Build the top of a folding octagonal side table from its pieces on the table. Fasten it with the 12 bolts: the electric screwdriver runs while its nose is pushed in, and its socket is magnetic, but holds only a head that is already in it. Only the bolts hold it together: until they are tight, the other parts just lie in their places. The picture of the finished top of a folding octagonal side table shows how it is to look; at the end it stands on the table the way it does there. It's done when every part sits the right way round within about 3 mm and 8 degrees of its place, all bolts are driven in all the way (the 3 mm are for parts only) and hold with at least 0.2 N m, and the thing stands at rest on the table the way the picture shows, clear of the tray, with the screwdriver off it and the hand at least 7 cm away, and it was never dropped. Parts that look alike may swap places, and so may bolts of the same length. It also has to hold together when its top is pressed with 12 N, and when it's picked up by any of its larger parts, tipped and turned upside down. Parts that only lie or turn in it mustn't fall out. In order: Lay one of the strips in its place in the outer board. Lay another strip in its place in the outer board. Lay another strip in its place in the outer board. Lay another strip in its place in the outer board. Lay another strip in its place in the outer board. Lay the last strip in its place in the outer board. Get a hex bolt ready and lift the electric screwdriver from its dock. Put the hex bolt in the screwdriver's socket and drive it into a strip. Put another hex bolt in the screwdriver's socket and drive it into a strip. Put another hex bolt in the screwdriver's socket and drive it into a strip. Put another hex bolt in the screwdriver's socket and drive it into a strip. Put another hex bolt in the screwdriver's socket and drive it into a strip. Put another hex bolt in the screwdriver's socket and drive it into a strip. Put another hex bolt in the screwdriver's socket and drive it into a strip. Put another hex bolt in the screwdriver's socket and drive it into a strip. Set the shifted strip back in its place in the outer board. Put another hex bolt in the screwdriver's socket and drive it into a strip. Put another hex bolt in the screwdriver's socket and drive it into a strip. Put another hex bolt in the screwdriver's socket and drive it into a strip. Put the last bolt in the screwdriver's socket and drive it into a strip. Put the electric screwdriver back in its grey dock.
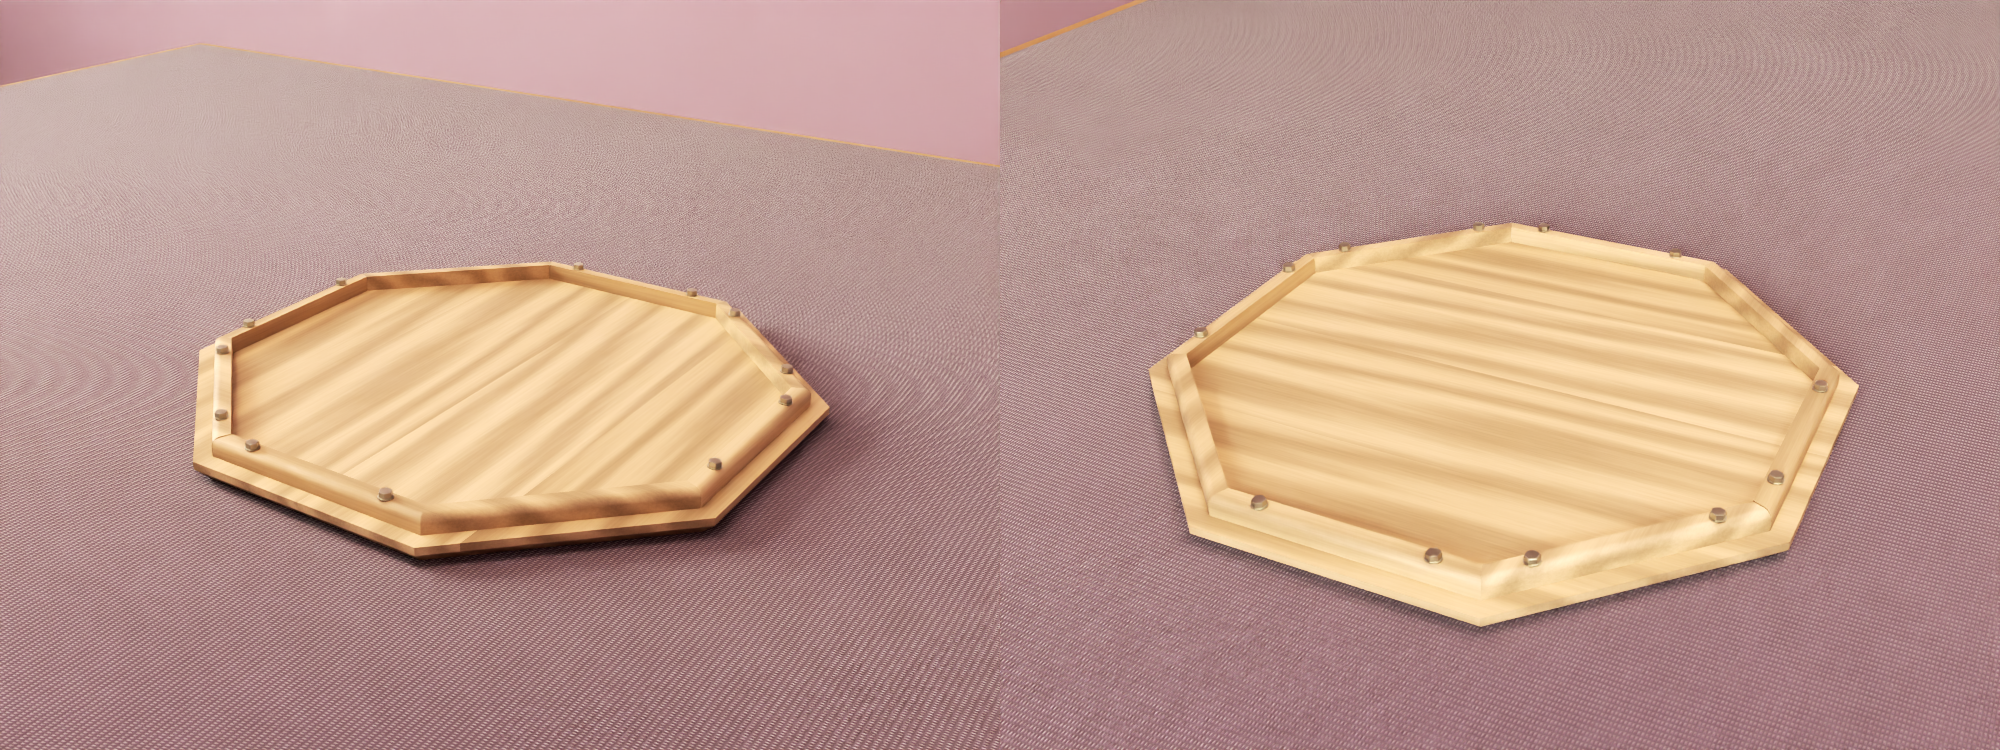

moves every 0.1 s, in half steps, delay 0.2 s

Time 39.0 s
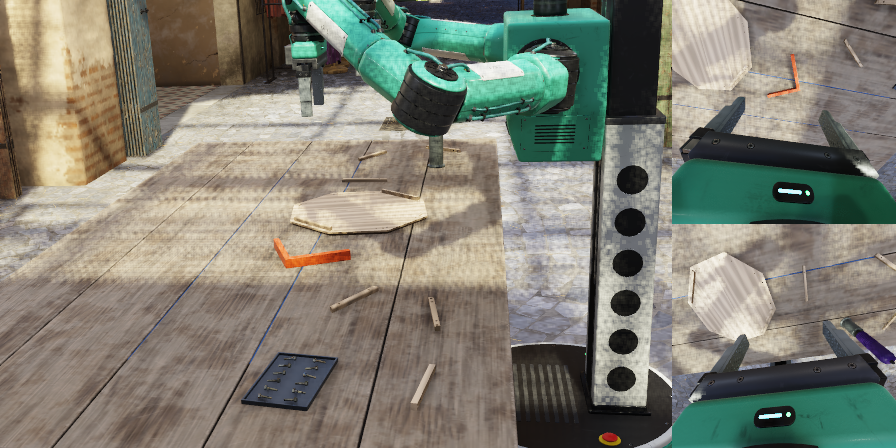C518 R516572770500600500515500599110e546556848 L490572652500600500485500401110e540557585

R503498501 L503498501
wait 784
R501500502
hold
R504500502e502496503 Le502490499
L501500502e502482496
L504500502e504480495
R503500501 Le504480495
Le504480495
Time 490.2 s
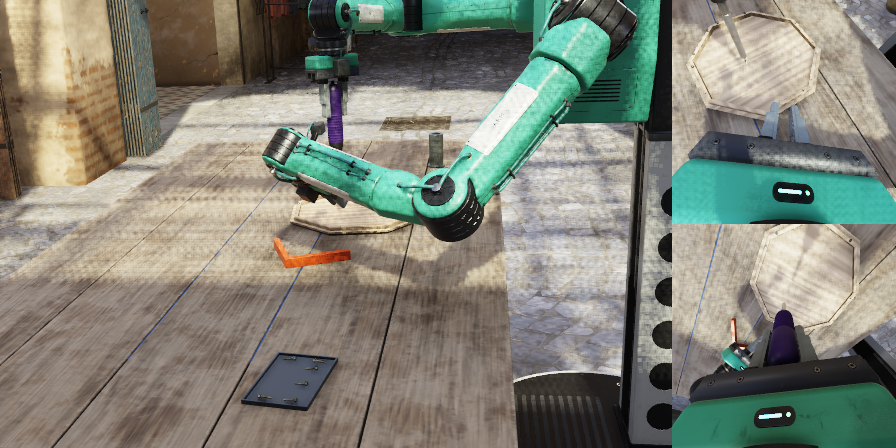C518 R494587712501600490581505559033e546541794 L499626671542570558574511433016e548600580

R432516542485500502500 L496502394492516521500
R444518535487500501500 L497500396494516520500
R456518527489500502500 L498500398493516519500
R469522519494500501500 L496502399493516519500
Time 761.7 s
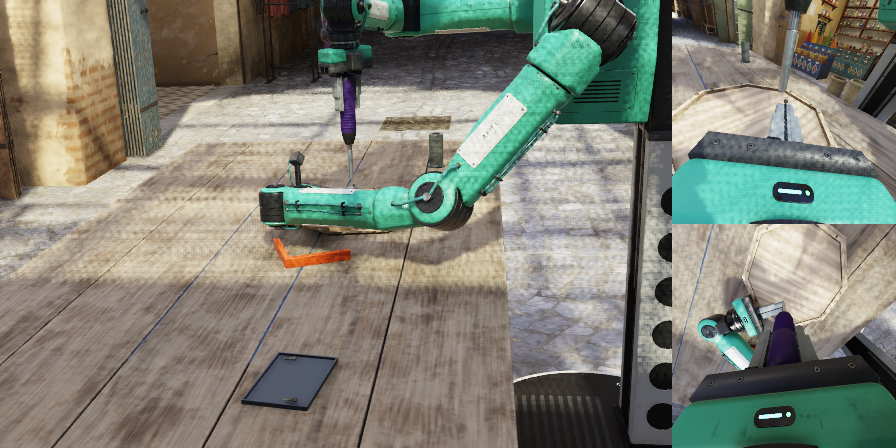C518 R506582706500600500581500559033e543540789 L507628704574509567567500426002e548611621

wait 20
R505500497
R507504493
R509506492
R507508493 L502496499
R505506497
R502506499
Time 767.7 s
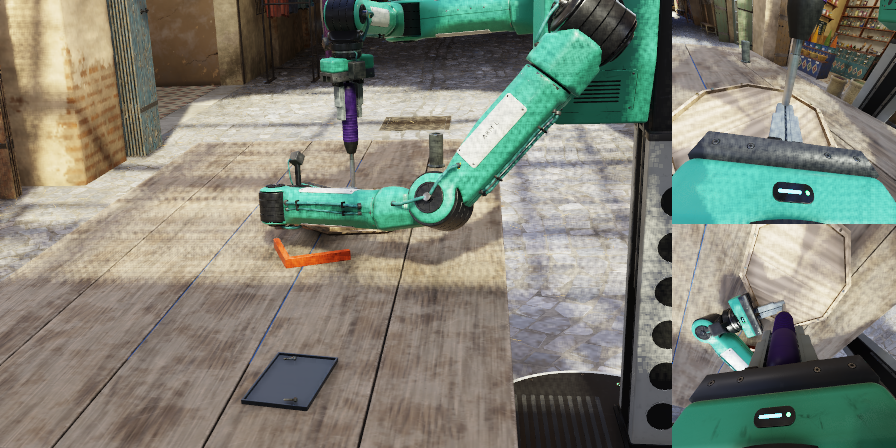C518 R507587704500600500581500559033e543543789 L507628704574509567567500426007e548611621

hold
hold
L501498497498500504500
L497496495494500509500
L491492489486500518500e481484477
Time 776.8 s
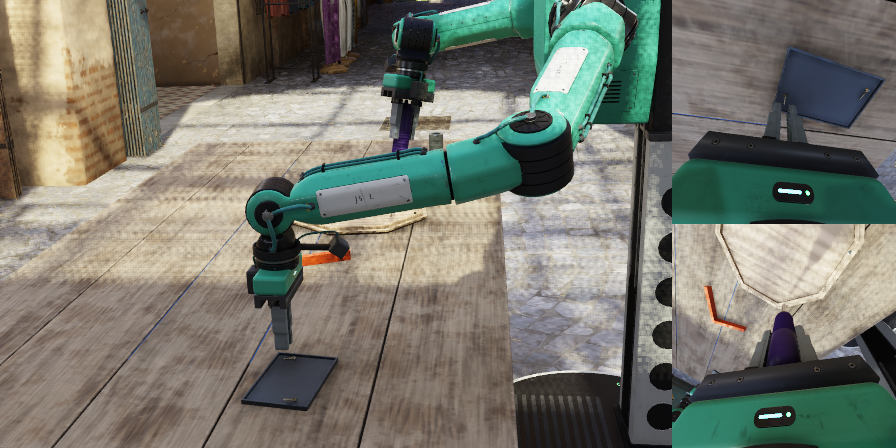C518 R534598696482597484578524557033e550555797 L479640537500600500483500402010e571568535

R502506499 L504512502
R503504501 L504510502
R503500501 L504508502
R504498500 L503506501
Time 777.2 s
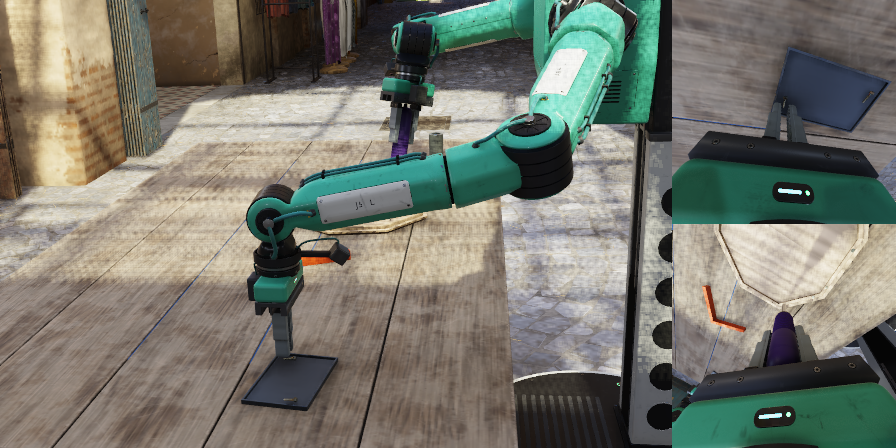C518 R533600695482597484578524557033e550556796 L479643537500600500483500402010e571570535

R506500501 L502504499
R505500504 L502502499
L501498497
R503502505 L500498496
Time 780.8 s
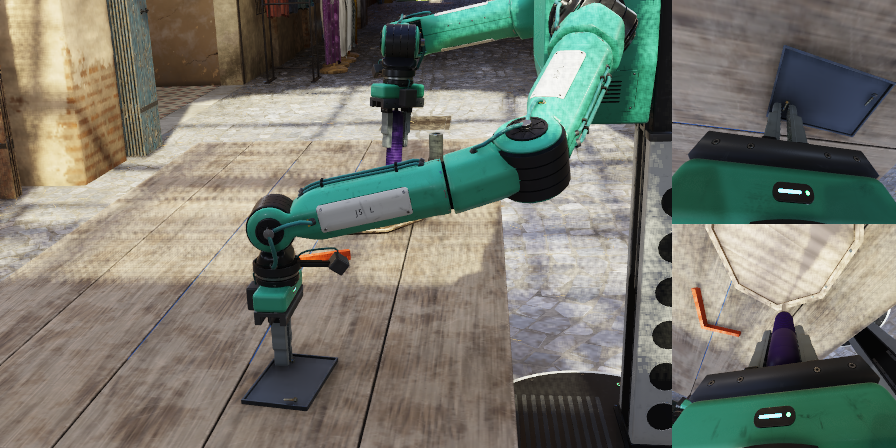C518 R530601692491599491580512559033e545554789 L479646536500600500483500402010e570571536

R494496494507500496500
R486496485513500490500
R484500482511500488500
R486502485509500492500
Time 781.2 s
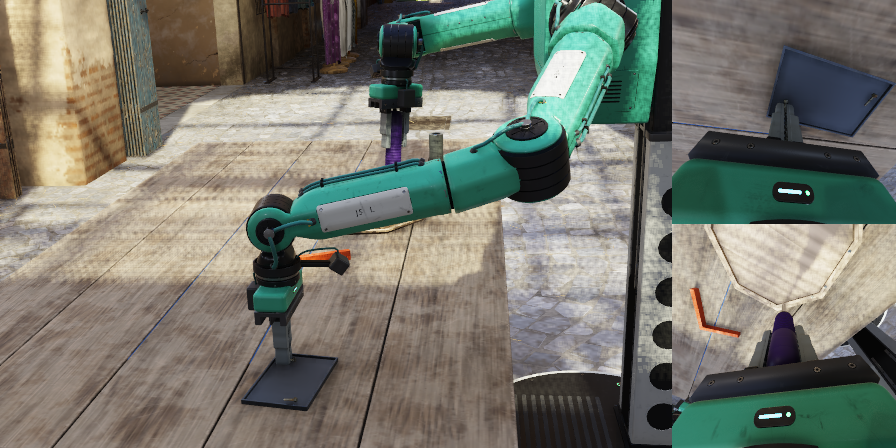C518 R528601690495600496580506559033e542553784 L479646536500600500483500402002e570571536

R493504493507500496500 L501492502
R496506498 L502480503
R501508502 L505468520502496499500
R504510502 L510460543505492497500
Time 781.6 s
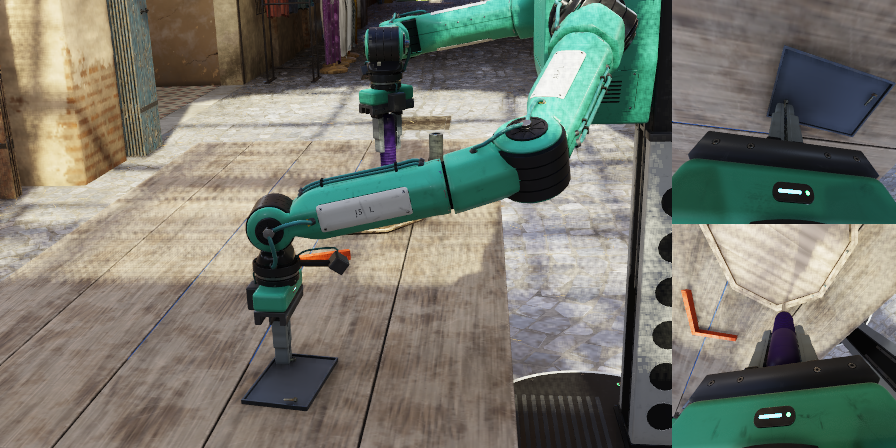C518 R526602688501600501580499559033e540553779 L479644536500600500483500402002e570570536

L516464568507486493500
R501506502 L519472587511482491500
L519482603513482490500e487508510
L519488611511482488500
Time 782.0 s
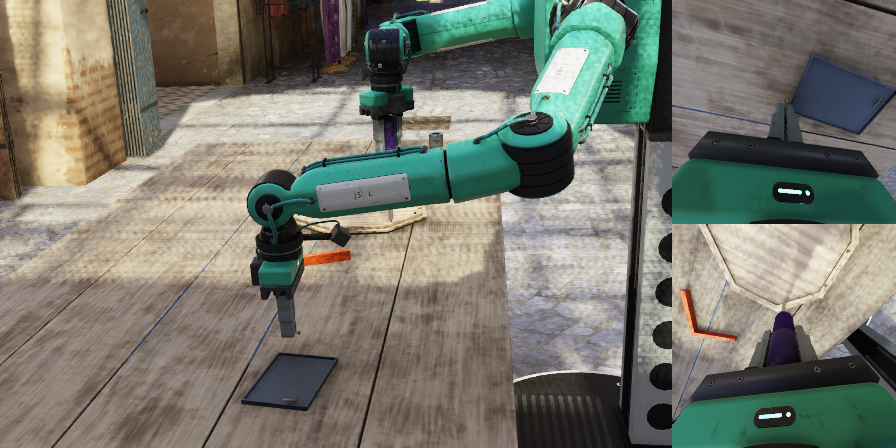C518 R526603688500600501581499559033e540553779 L481637549504600505493506400002e571570535

R504506502498500501500 L519490613511480488500
L520492612511480488500
R502506503 L523494608511480488500
R502506503 L525496605510480486500
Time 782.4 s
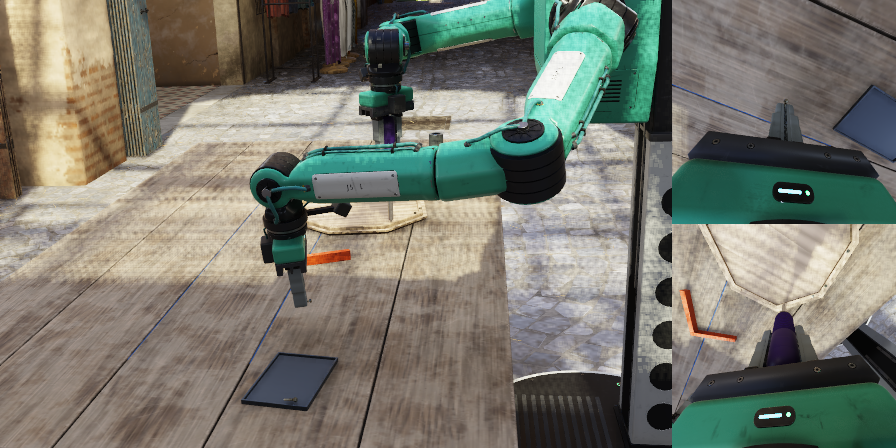C518 R526603688500600501580499559033e540553779 L485636573511598515508514401002e568573538

R500506504 L524496603510480486500
L522496607510482486500
R499506503 L522496607510482486500
L522496607509482485500e474528535
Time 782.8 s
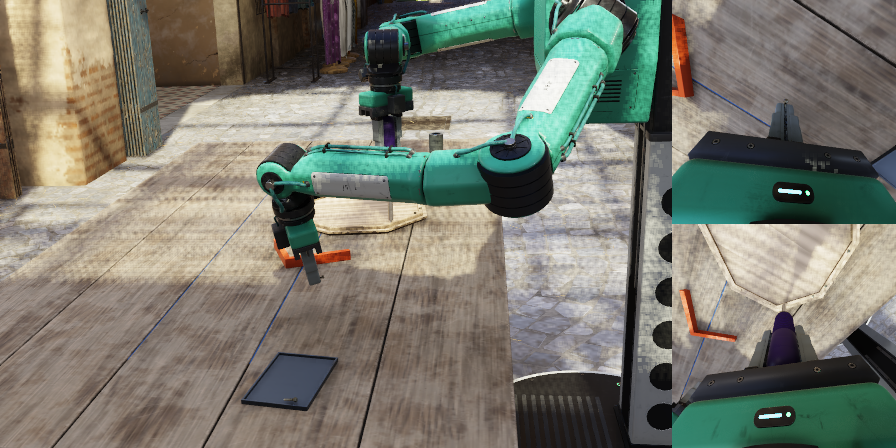C518 R526603688501600500580499559033e540553780 L489635593517596523522519404002e566578542

R503506501 L523496606509482485500
L521496602509482485500
R504506502 L523496601508482483500
R504506502 L524496603507482484500
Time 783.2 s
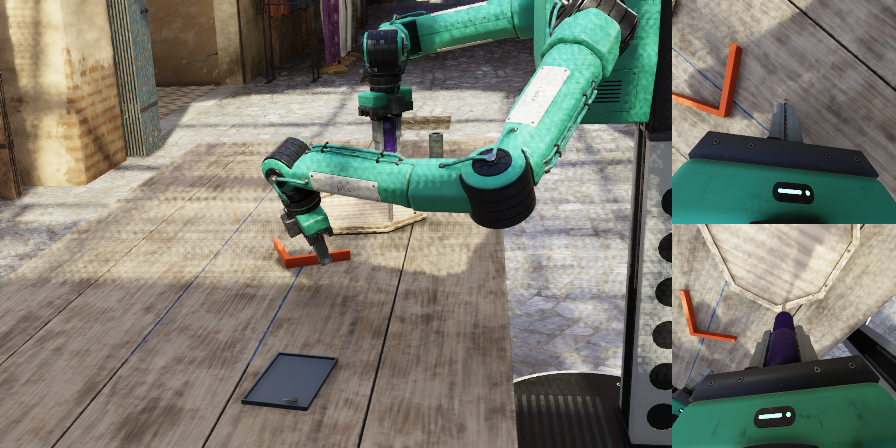C518 R526603688501600500580499559033e540554779 L494635616523592532537522410002e561584549

L520496608507482484500
L515496608508482483500
R502506503 L514494606508482483500
L518492604506482482500
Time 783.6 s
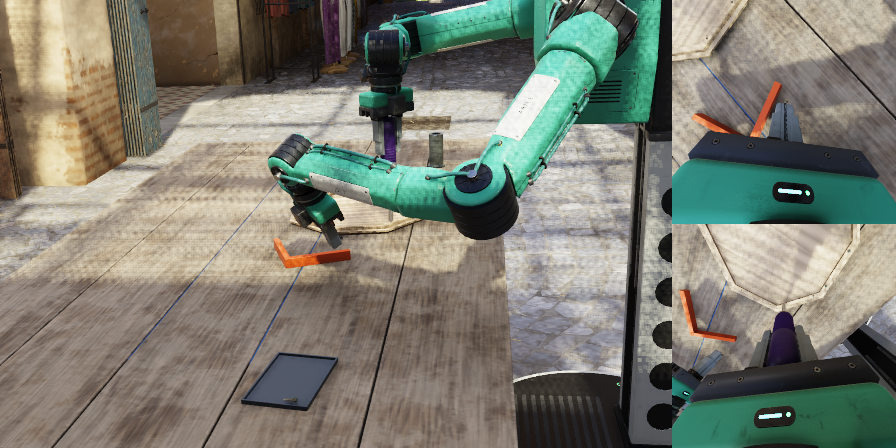C518 R526603688500600500580500559033e540554779 L498634642530586542554521418002e555594562

R504506502 L521490605506484482500
L521490605507484481500
R503506501 L521492605507484481500
R501506502 L519496606505484481500
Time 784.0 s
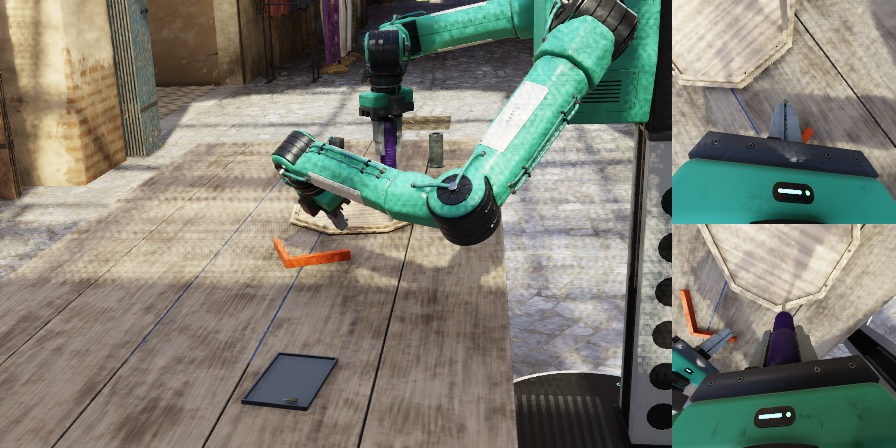C518 R526603688500600500580500559033e540554780 L501633662535580549565517426002e552598572

L519500606505486481500e482520570
L518504604505486481500
L516508598505486481500
R503506501 L515512592504488483500
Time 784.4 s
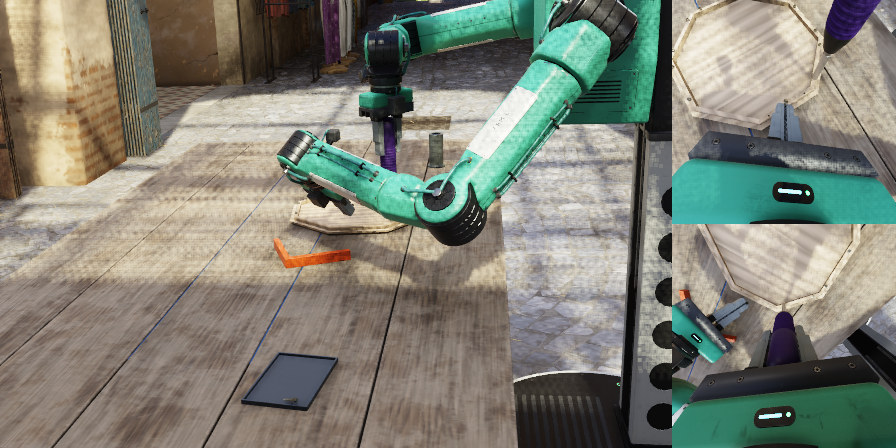C518 R526603688501600500580500559033e540554779 L505633687542571557576507435002e548605591

L513520574503490486500
L509526553502492492500
R503506501 L506526529501496494500
L505522511
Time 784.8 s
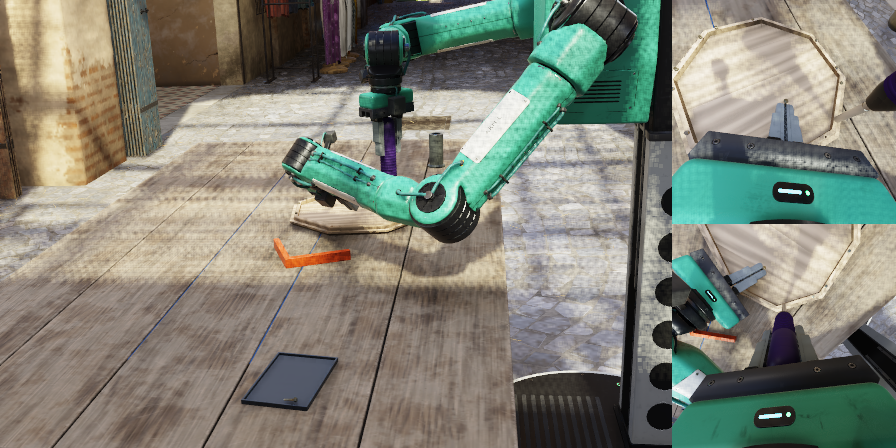C518 R526604688500600500580500559033e540554779 L507637703545565561580501441002e547608601

R503506501 L502516503
R503508501 L503510501
L502508499
L502508499
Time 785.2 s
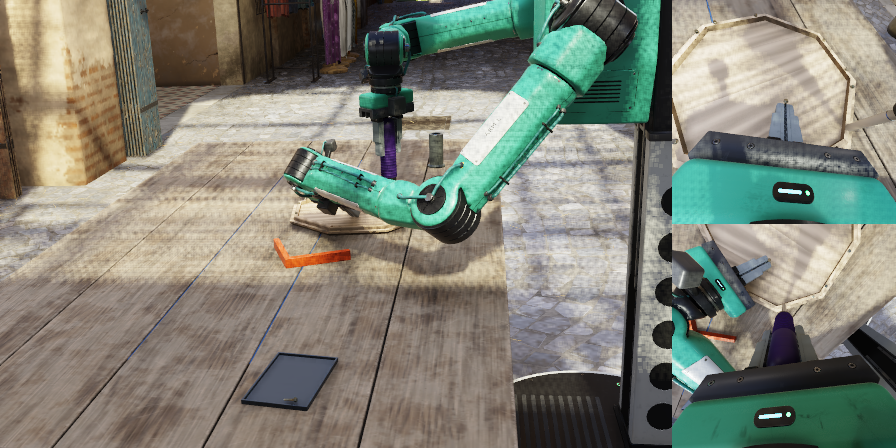C518 R526604688500600500580500559033e540554779 L508641705545564562581500441002e548610605

L502506499
R502506503 L502504499
L502506499
hold
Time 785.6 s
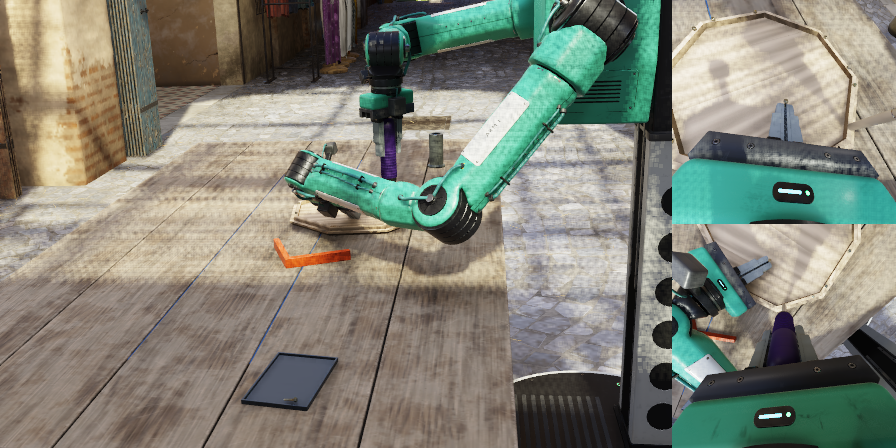C518 R526604688500600500580500559033e541554779 L508642705545564562581500441002e549610605

hold
R501506502
hold
R501506502
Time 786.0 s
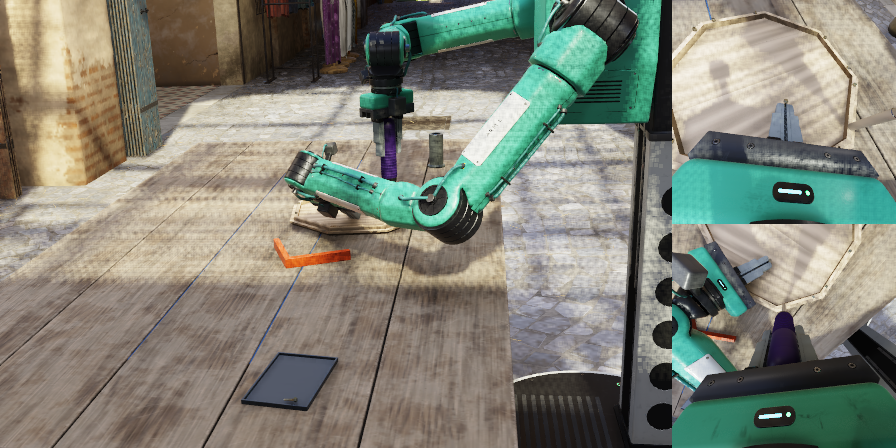C518 R526604688500600500580500560033e541554780 L508642705545564562581500441002e549610605

hold
R501508502
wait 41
R501504502
R502498503
R502484503
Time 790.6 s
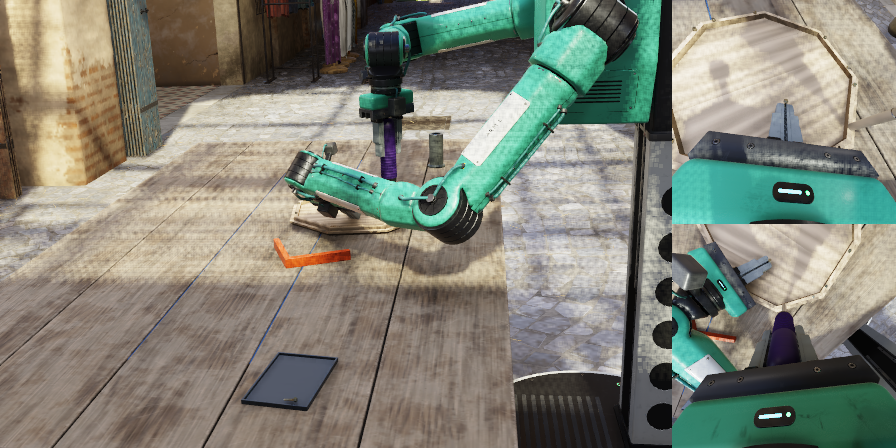C518 R526604688500600500580500559033e541554780 L508642705545564562581500441002e549610605

R501464506
R500442507
R491422508
R476416518 L502504499
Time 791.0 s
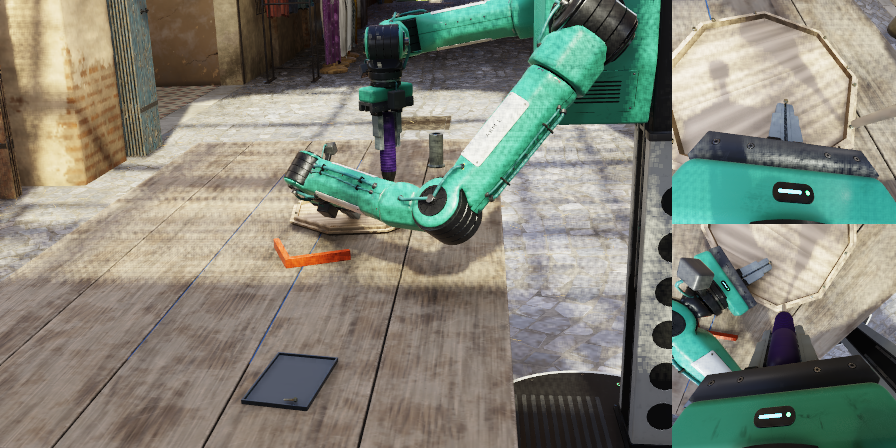C518 R526597689500600500580500559033e540550780 L508642705545564562581500441002e549610605

R455428533 L502496499
R440446544 L501484497502498499500
R439466550 L499470498512500493500
R447484547 L499464498523500484500
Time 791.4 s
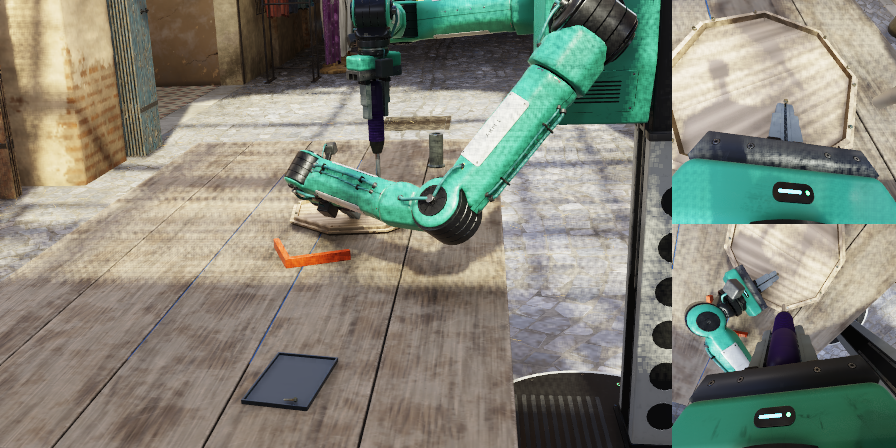C518 R518583694500600500580500559033e540543782 L508642705545564562581500441002e549610605

R454496540 L500462500533500477500
R465502531 L501464497536500475500
R481506519 L501468497535500473500
R494506509 L501472497532500475500
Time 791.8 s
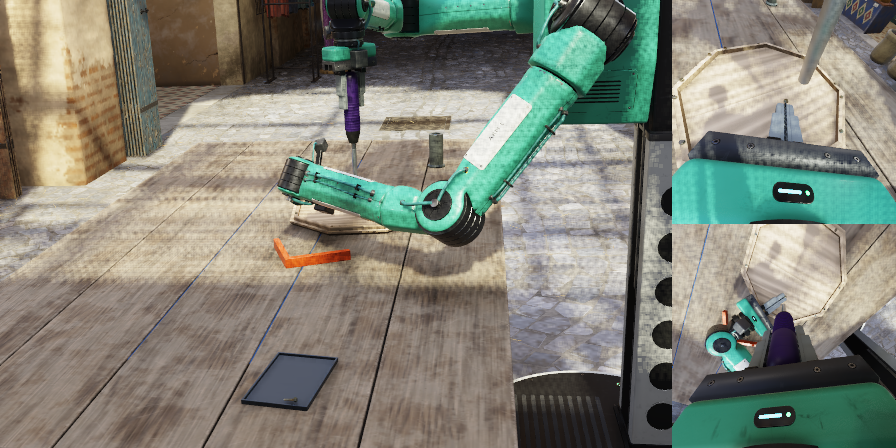C518 R506581704500600500580500559033e543541788 L507634705553541574581500442002e551613606

L501480497526500481500
L501486497520500487500
L503490501514500492500
L504492500507500493500
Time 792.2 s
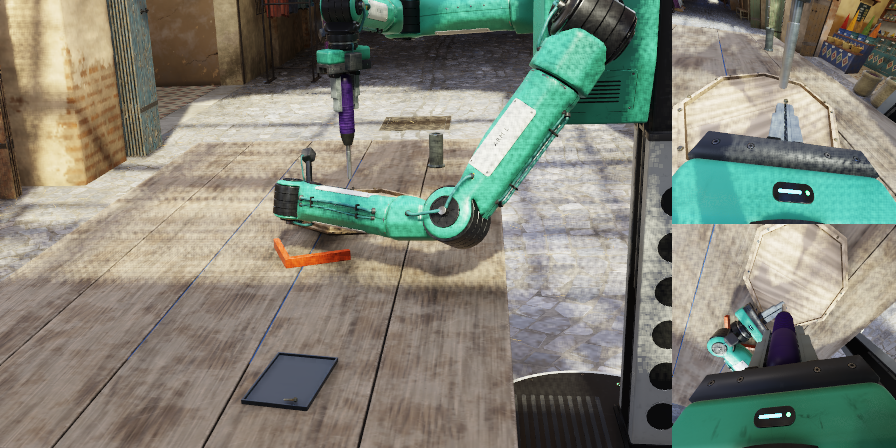C518 R505582705500600500580500559033e543541789 L507629704557517580581500442002e554615610

hold
hold
hold
hold
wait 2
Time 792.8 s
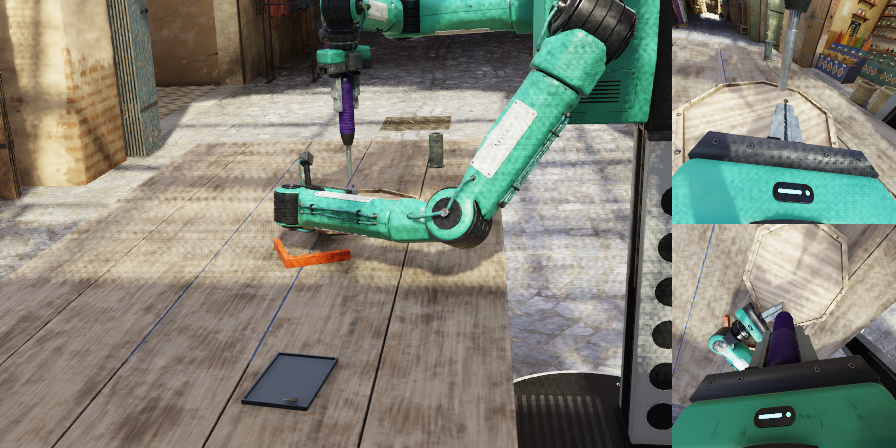C518 R505582706500600500580500559033e543541789 L507629704558513581581500442002e554616610

hold
hold
hold
hold
hold
R503496501
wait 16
R505498497
R509502492
R510506489
R509508492
R507508496
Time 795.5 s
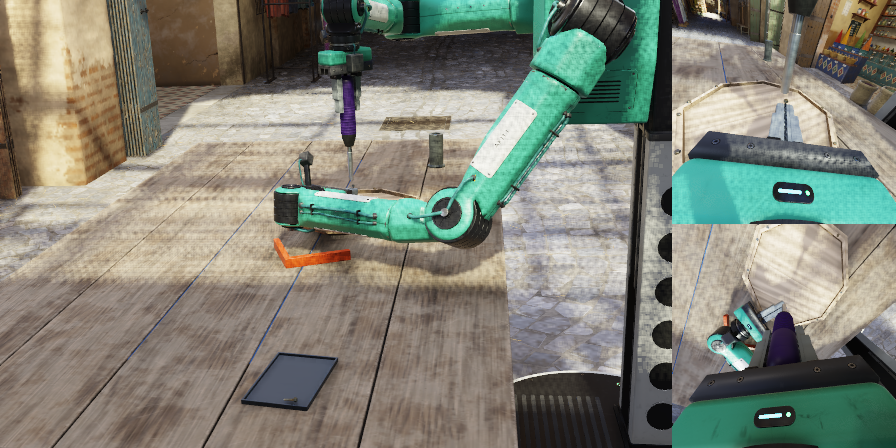C518 R506583704500600500580500559033e543542788 L507629704558513581581500442002e554616610

R503506501
R503504501
R502506499
R502510499
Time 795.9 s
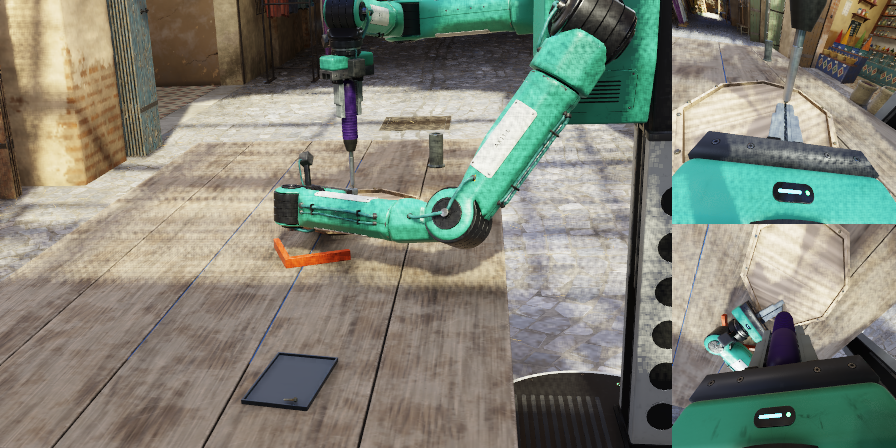C518 R506586704500600500581500559033e543543788 L507629704558513581581500442002e554616610

R503514501
R503512501
R503508501
R503502501
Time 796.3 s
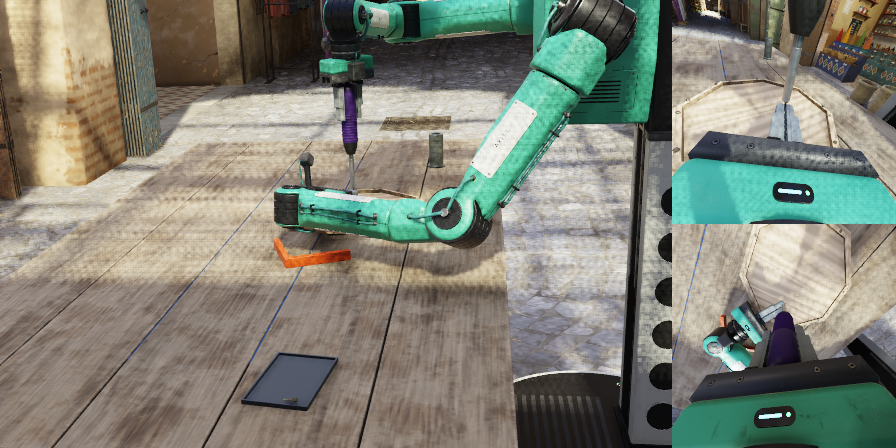C518 R506587704500600500580499559033e543544788 L507629704558514580581499442001e554616610

R502496499
R503494501
hold
hold
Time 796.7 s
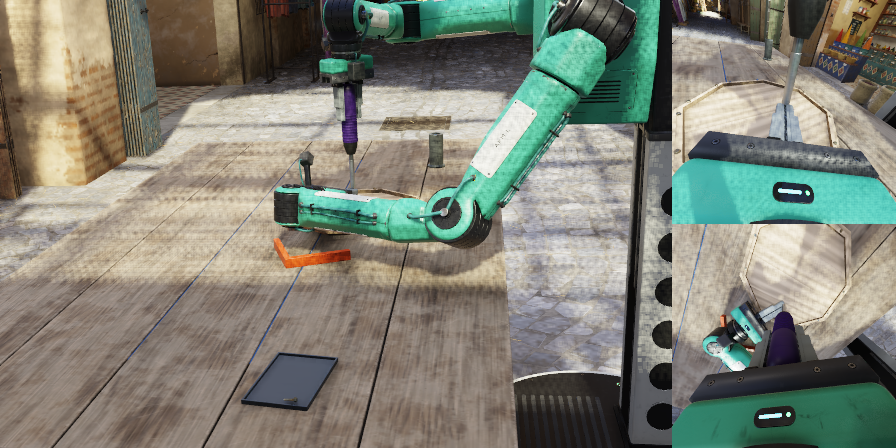C518 R506587704500600500580500559033e543544788 L507629704558513581581500442001e554616610

hold
hold
hold
hold
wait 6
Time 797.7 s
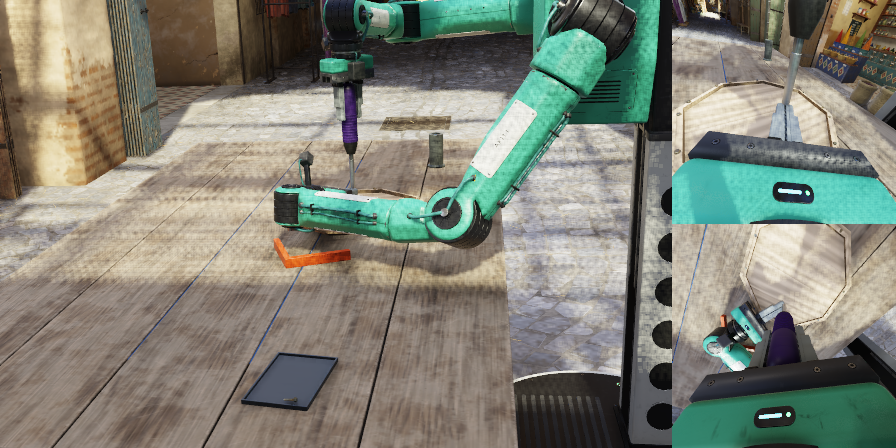C518 R506587704500600500581500559033e543544788 L507629704558513581581500442001e554616610

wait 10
L502498499501500502515
hold
L502498499500500500500
R502496499
